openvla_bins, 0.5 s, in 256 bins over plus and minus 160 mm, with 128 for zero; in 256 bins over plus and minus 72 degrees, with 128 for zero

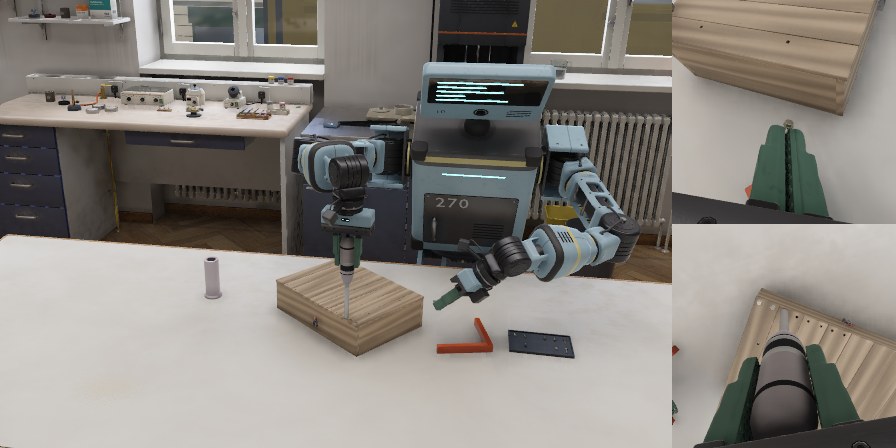R 25 82 1580, -1 93 37, -97 -10 23, 33. L 246 190 1671, -71 57 41, 55 9 83, 2. Base. Camera 1643, 1 -93 -37

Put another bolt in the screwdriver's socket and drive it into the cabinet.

128 128 128 128 128 128 0 53 112 137 169 101 126 0 128 128 128
